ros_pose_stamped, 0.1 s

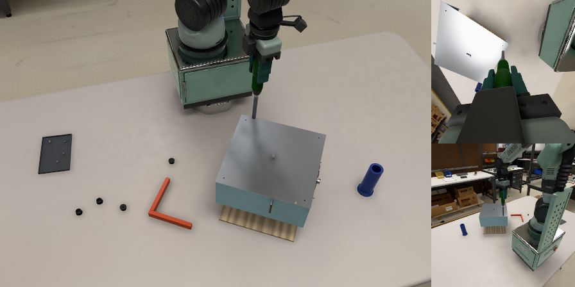R 312 39 371, 0 -1 -100, -99 -13 0, 34. Camera 1046 -285 1085, -60 17 -78, 27 96 0
pose: {position: {x: 0.3124, y: 0.0393, z: 0.3709}, orientation: {x: 0.751, y: -0.661, z: 0.003, w: 0.002}}
gripper: {position: 0.0344}

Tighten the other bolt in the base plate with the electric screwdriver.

pose: {position: {x: 0.3124, y: 0.0393, z: 0.3689}, orientation: {x: 0.751, y: -0.661, z: 0.004, w: 0.003}}
gripper: {position: 0.0004}
